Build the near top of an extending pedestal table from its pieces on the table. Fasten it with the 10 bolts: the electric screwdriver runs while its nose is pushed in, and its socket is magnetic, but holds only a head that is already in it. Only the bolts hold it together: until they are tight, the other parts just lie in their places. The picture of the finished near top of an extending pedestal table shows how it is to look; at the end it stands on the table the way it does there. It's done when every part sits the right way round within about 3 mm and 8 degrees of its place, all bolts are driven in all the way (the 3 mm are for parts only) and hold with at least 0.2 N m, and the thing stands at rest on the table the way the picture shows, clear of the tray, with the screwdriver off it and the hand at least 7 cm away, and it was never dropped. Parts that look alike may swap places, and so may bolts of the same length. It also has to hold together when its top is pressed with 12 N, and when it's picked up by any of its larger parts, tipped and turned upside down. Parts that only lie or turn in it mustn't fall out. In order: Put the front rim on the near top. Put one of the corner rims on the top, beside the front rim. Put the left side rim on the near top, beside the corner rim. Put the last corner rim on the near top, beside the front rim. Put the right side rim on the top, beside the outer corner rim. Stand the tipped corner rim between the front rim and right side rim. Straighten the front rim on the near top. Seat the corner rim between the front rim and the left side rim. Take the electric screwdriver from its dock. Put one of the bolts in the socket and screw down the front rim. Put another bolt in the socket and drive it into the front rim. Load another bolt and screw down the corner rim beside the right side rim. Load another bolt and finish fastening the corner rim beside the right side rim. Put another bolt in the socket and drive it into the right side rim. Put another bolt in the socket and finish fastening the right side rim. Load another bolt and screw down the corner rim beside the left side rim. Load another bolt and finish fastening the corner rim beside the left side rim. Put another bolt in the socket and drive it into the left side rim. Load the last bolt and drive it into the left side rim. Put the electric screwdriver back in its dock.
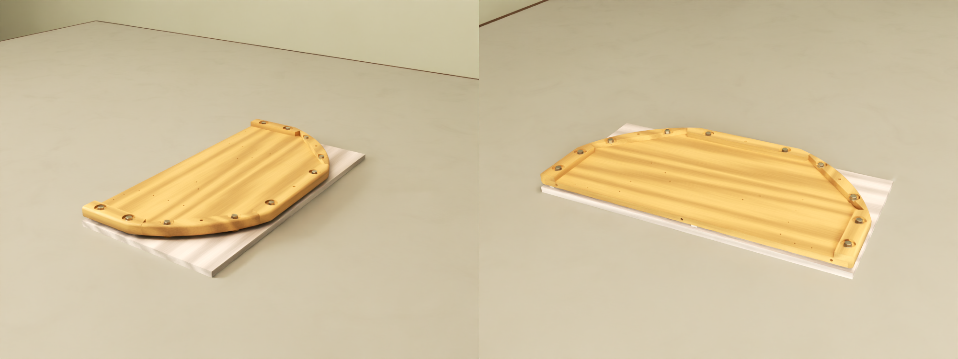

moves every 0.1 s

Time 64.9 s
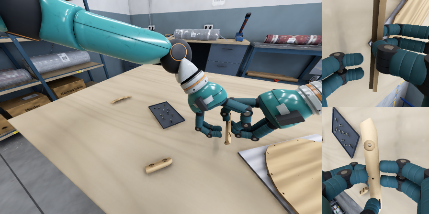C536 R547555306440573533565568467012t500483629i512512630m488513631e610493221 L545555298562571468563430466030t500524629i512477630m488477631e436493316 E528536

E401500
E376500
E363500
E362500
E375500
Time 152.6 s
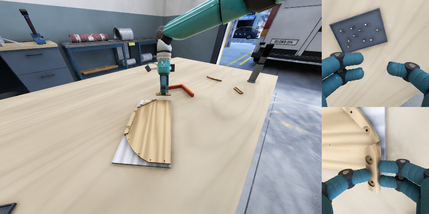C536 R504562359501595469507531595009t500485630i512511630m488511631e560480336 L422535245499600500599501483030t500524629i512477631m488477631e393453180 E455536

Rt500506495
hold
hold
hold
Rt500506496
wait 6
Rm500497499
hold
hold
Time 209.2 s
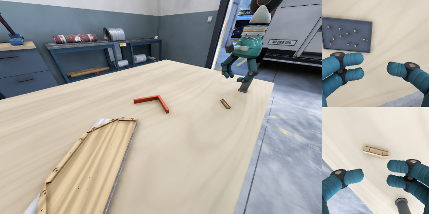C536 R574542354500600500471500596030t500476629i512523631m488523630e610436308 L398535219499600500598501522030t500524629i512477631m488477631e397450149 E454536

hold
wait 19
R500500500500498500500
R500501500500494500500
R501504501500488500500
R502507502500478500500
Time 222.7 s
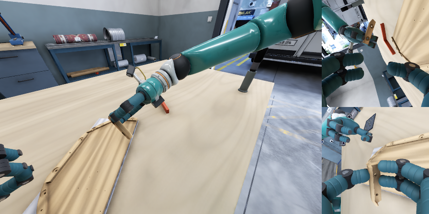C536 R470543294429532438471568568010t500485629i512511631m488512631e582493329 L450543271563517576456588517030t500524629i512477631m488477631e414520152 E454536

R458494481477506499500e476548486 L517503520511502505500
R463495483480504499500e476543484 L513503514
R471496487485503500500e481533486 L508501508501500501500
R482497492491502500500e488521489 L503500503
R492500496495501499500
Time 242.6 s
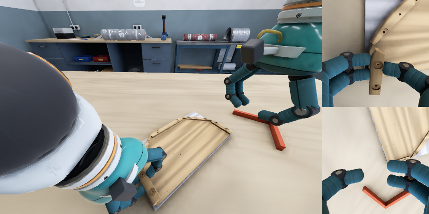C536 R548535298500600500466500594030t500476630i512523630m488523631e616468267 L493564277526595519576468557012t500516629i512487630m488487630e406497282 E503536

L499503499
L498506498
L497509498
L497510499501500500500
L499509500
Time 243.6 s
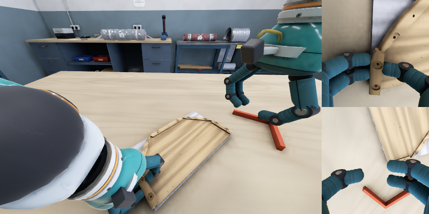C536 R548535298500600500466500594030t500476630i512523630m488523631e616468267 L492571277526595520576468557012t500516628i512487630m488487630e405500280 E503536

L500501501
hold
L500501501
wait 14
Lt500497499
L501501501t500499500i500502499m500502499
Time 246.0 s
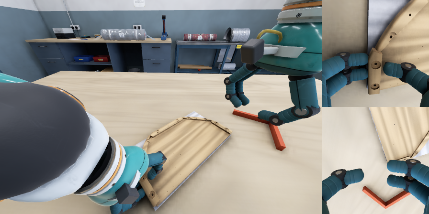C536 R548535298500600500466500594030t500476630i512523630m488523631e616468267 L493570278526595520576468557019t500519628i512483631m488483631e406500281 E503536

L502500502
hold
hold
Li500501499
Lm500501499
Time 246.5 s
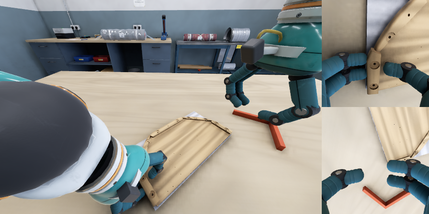C536 R548535298500600500466500594030t500476630i512523630m488523631e616468267 L493570278526595520576468557020t500519628i512482631m488482631e407500281 E503536

Li500502499
hold
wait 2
Li500503500
Lm500502500
hold
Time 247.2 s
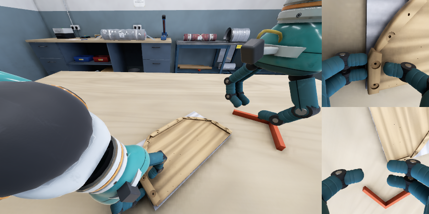C536 R548535298500600500466500594030t500476630i512523630m488523631e616468267 L494570278526595520576468557019t500519628i512483630m488483630e407500281 E503536

Li500499500m500499500
hold
hold
hold
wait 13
L499500500
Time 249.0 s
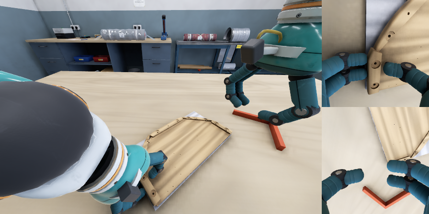C536 R548535298500600500466500594030t500476630i512523630m488523631e616468267 L494570278526595520576468557020t500519628i512482630m488482630e407500281 E503536

L499500499t500500501i500501500
L499500498t500496501i500505500m500505500
hold
L499500499t500496500i500505500
Lt500501500i500505500m500505500
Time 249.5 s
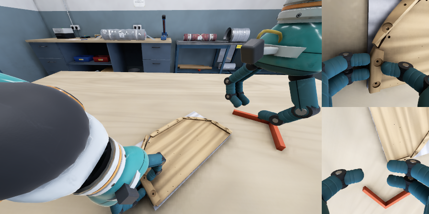C536 R548535298500600500466500594030t500476630i512523630m488523631e616468267 L493570278526595520576468557013t500516629i512486631m488485631e406500281 E503536

Lt500501500i500501500m500501500
L500501499t500499499i500501499m500501499
Lt500495497i500501498m500501498
Li500502498m500502498
L500500499t500494498i500504499m500504499
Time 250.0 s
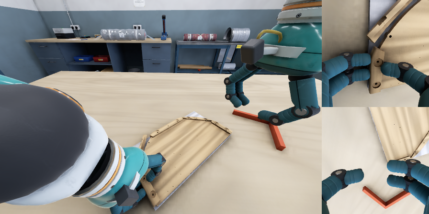C536 R548535298500600500466500594030t500476630i512523630m488523631e616468267 L493570277526595520576468557012t500516628i512487630m488486630e406500280 E503536

Lt500496499i500504499
L501500500t500498499i500502499m500502499
L501500501t500501500i500500499m500500499
L502499501t500502500i500498500m500498500
L503499501t500503500i500497500m500496500
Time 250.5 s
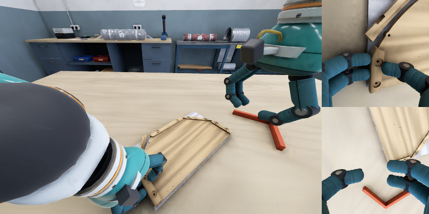C536 R548535298500600500466500594030t500476630i512523630m488523631e616468267 L494570277526595519576468557014t500517629i512486630m488485630e407500281 E503536

L502499501t500503500i500497500
Lt500502500
Li500498500
Li500499500
Li500498500
Lm500499500
hold
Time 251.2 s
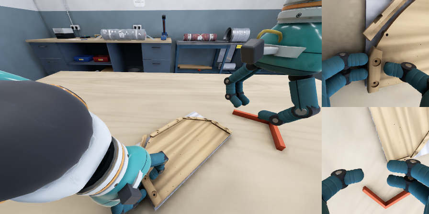C536 R548535298500600500466500594030t500476630i512523630m488523631e616468267 L494570277526595520576468557020t500519629i512482631m488482630e407500281 E503536

Lt500500501
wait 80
L499498500t500505500i500495500m500495500
L497494498
L496487497t500504500i500496500
L497477498500499500500
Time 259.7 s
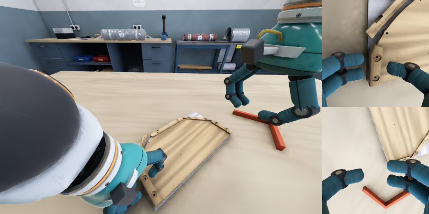C536 R548535298500600500466500594030t500476630i512523630m488523631e616468267 L493567277526595520576468557029t500524630i512477631m488477630e406498281 E503536

L497472501498494499500
L497475504494483498500
L497482507490472498500e499501499
L497490510488464498500
L498495512487459498500
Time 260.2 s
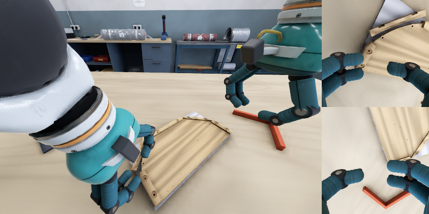C536 R548535298500600500466500594030t500476630i512523630m488523631e616468267 L491556280522596516546475585030t500524630i512477631m488477630e405495282 E503536

L498497513488457499500
L497497513489456499500
L497497512490456500500
L497498511490456501500
L497498512491456501500
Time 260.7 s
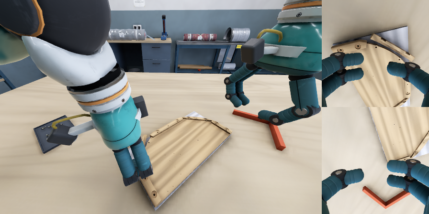C536 R548535298500600500466500594030t500476630i512523630m488523631e616468267 L489554287511599508457497590030t500524630i512477631m488477630e408501281 E503536

L497497513492455502500
L497497514493455502500
L497498514494456503500e511511498
L497500512495458504500e510503503
L498504509497464503500e507497505
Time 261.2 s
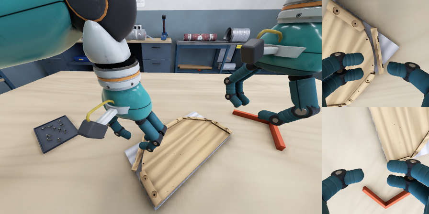C536 R548535298500600500466500594030t500476630i512523630m488523631e616468267 L487553294502600502405501530030t500524630i512477631m488477630e413505281 E503536

L499513506498477502500
L499519502499489501500
L499517500500496501500
L500510500
L500504500
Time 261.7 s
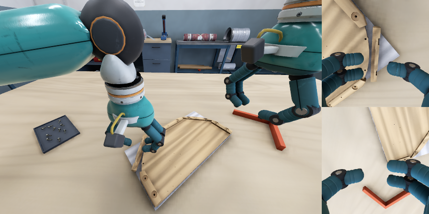C536 R548535298500600500466500594030t500476630i512523630m488523631e616468267 L487560295499600500401499514030t500524630i512477631m488477630e414507280 E503536

hold
hold
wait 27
L500501501t500499500
L500503504500500498500i500501500m500502500
L500506508500500497500t500496500i500504500m500504500
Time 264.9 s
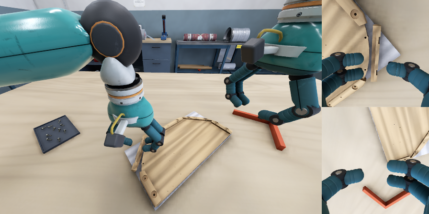C536 R546534295500600500465500594030t500476630i512523630m488523631e614468264 L485561293501600500401501513029t500523630i512477631m488477630e412507276 E503536

L500509512500500497500t500497499i500502499m500502500
L500512513499500496500t500492496i500507497m500506498
L500511509t500486493i500511495m500510495
L500509505500500498500t500486493i500511495m500511495
L501508502t500492497i500507498m500507498
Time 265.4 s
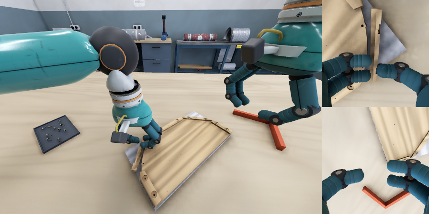C536 R548535298500600500466500594030t500476630i512523630m488523631e616468267 L487567301506600499401506514006t500510624i512488627m488487627e412509278 E503536

L500507500t500510506i500493504m500494504
hold
Lt500511505
L500500500
hold
hold
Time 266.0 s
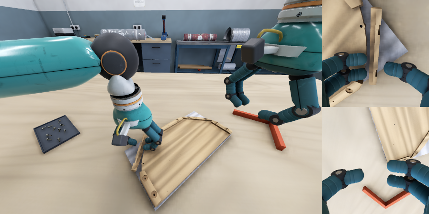C536 R548535298500600500466500594030t500476630i512523630m488523631e616468267 L487568301506600500401506514022t500520629i512481630m488481630e412510277 E503536

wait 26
Lt500498500i500501500m500501500
L499501500t500496499i500502499m500502499
L499502500t500495498i500503499m500503499
Lt500495498i500504499m500504499
L500501500i500503499m500503499
Lt500497499i500503499m500503499
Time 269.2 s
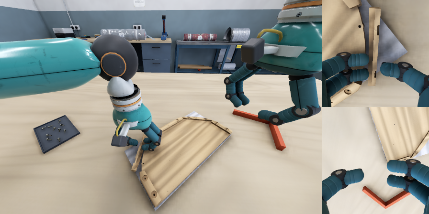C536 R548535298500600500466500594030t500476630i512523630m488523631e616468267 L487569301506600500401506514014t500515628i512484630m488484630e412510277 E503536

hold
Lt500498500i500502500m500502500
Lt500498500i500502500m500502500
Lt500503503i500499502m500499502
Lt500498503i500503502m500503502
Lt500497502
Li500505500m500505500
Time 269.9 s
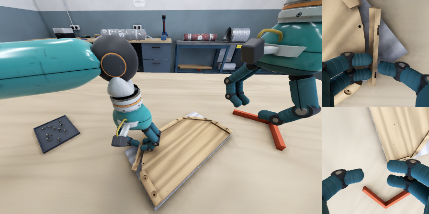C536 R548535298500600500466500594030t500476630i512523630m488523631e616468267 L487569301506600500401506514007t500512630i512488631m488488631e412510277 E503536

Lt500495500i500505500m500505500
Lt500496500i500505500m500505500
Lt500501500i500502500m500505500
Lt500500498m500501498
Lt500498497i500502498m500502498
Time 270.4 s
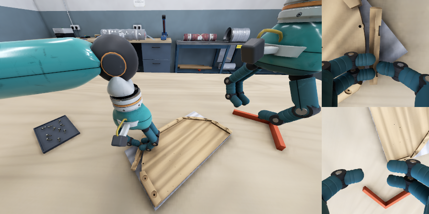C536 R548535298500600500466500594030t500476630i512523630m488523631e616468267 L487569301506600500401506514000t500510630i512492631m488493631e412510277 E503536

Lt500496497
Lt500495497i500503498m500503498
hold
Lt500494497m500504498
hold
hold
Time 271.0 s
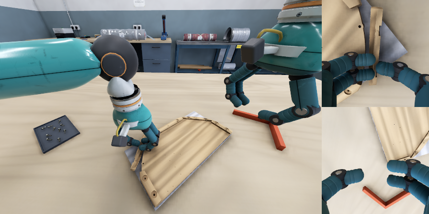C536 R548535298500600500466500594030t500476630i512523630m488523631e616468267 L487569301506600500401506514000t500509629i512492630m488492631e412510277 E503536

L500499500i500504498
L499497500
L498495500
L495494500
L494494501
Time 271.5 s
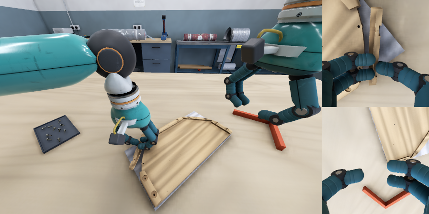C536 R548535298500600500466500594030t500476630i512523630m488523631e616468267 L486567301506600500401506514000t500509630i512492631m488492631e411509277 E503536

L494495501
L495496501
L497498500
hold
hold
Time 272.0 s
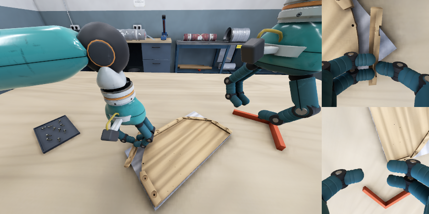C536 R548535298500600500466500594030t500476630i512523630m488523631e616468267 L483565301506600500401506514000t500509630i512492631m488492631e409508277 E503536

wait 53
L500498501
L499493501i500503499
L498488501500496499500
L498485502498487497500
R497500501500502501500 L496485503496477495500
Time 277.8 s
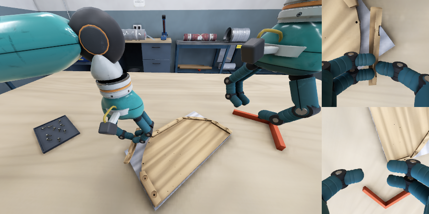C536 R548535298500600500466500594030t500476630i512523630m488523631e616468267 L483561302509600499400509505000t500509630i512492631m488492631e408507277 E503536

R492501504500507503500 L494491505495468493500
R483503508500514506500e494503506 L492496507493463492500
R472504512499523510500 L492498507491462492500
R465504515497529513500 L492498507490462492500
R463505515496533514500 L492498507489462492500
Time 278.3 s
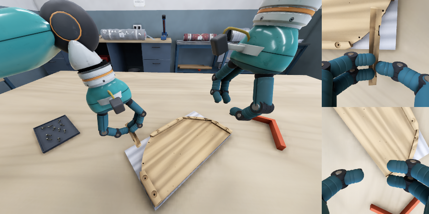C536 R538536302488599500493499600030t500476630i512523630m488523631e612472270 L480557304523597496418517446000t500509630i512492631m488492631e401512270 E503536

R462506515494534515500 L492499506487462492500
R461507515492533516500 L491499507485462492500
R460507516490533516500 L492498508484463493500
R459505516488532515500 L492499507483464493500
R458504517487531516500 L493499506482465493500
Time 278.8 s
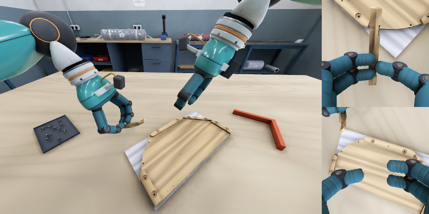C536 R513539312459591502556524580030t500476630i512523630m488523631e603484275 L475556309542590493484500401000t500509630i512492631m488492631e397517262 E503536

R459505516485531516500e481520505 L493498507480465494500
R460507516483530516500 L493498508479466494500
R461508516482528516500 L492499507478467494500
R461510515480527516500 L492500507477467494500
R460509515480525515500 L492499507476468494500
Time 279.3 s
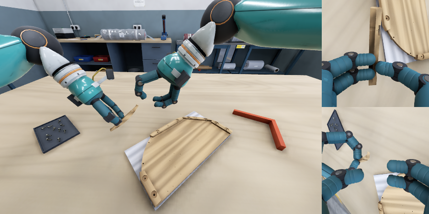C536 R490543321434575503573563526030t500476630i512523630m488523631e590497277 L471556312558581491543459420000t500509630i512492631m488492631e397522257 E503536

R461511512482520513500 L493498506474470494500
R466514507488513509500 L493498506473471495500
R474515504494507505500 L493498506474473495500
R483511501498503502500 L493499505476477496500
R491507500 L494500504481482497500
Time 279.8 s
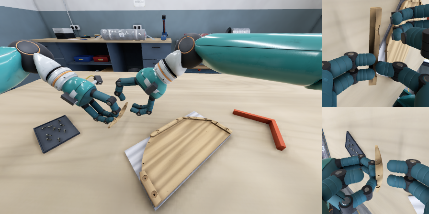C536 R474549325425565504565576496030t500476630i512523630m488523631e577506277 L468554316571569488566428479000t500509630i512492631m488492631e398524254 E503536

L497500503487488498500
L499500501493494499500
hold
L500500500499499500500
hold
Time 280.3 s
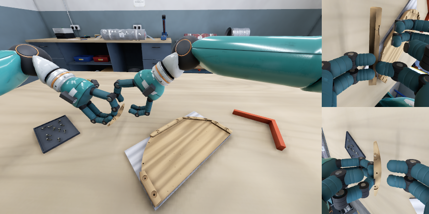C536 R473550325425566505565576496030t500476630i512523630m488523631e576506277 L467554316574566488566425497000t500509630i512492631m488492631e398525254 E503536

hold
hold
Li500504498
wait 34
R499501500
R497503500499501499500
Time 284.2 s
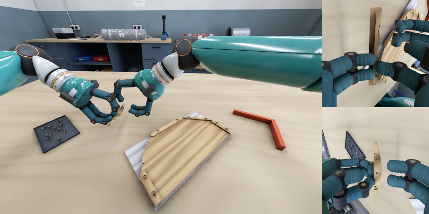C536 R473550325425566505565576496030t500476630i512523630m488523631e576506277 L467554316574566488566425498000t500509630i512492631m488492631e398525254 E503536

R494506501498502498500
R490509502497502497500
R488511501497502497500
R490509500
R493506500
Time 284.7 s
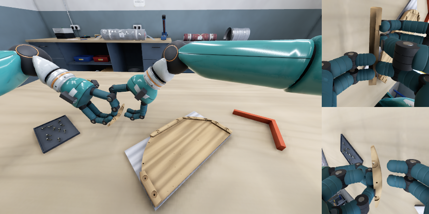C536 R468555325427569504568573491030t500476630i512523630m488523631e570507278 L467554316574566488566425498000t500509630i512492631m488492631e398525254 E503536

R495505500
R496505500
Re499497501
hold
hold
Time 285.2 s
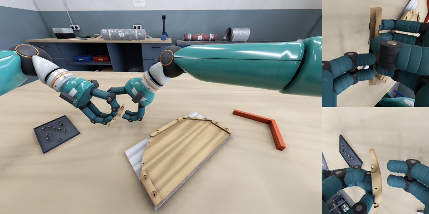C536 R466557325427569505568573491030t500476630i512523630m488523631e568506278 L467554316574566488566425497000t500509630i512492631m488492631e398524254 E503536

hold
R500500499
hold
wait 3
Rt500503500i500499500m500498500
Rt500506500i500495500m500495500
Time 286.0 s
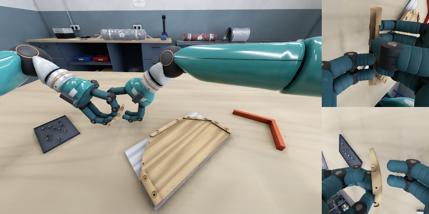C536 R466557325428569505568573491029t500477630i512523630m488523631e568507278 L467554316574566488566425498000t500509630i512492631m488492631e398525254 E503536

hold
Ri500495500m500495500
Rt500502500i500495500m500495500
Rt500502500i500495500m500495500
Rt500503500i500495500m500495500
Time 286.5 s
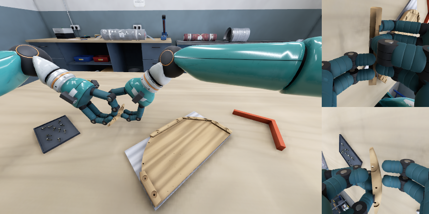C536 R466557325428569505568573491017t500482630i512517630m488516631e568507278 L467554316574566488566425498000t500509630i512492631m488492631e398525254 E503536

Rt500503500i500495500m500495500
Rt500504500i500495500m500501500
Rt500504499i500495500m500501499
Rt500501499i500495500
Ri500499499m500497499
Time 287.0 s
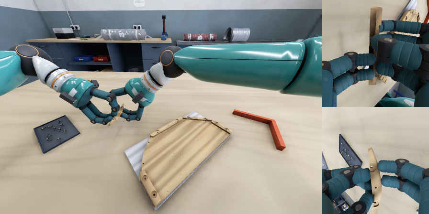C536 R466557325427569505568573491010t500486630i512511631m488515631e568507278 L467554316574566488566425498000t500509630i512492631m488492631e398525254 E503536

Rt500502498i500498498m500495499
Rt500505497i500497497m500494498
hold
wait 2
Lt500497498i500502499m500502499
Lt500501500i500501500m500501500
